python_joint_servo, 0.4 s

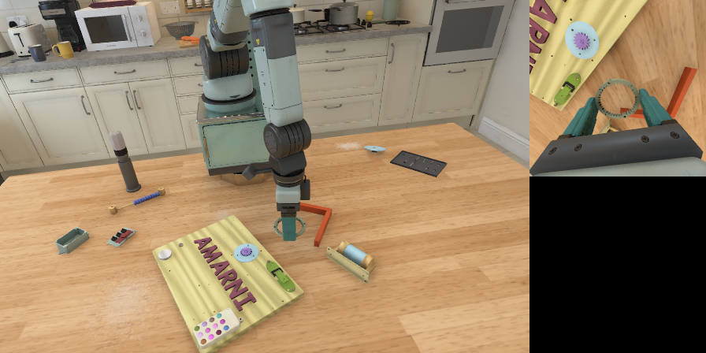R joints -13 47 2 123 -8 11 -54, 376 73 70, 0 0 -100, -97 23 0, 73. Camera 945 -31 575, -84 8 -54, 13 99 -7
arm.servo_j([-0.233, 0.814, 0.039, 2.139, -0.134, 0.187, -0.949])
arm.gripper.move(0.073)

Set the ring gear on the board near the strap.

arm.servo_j([0.007, 0.831, 0.062, 2.125, -0.239, 0.185, -1.099])
arm.gripper.move(0.063)
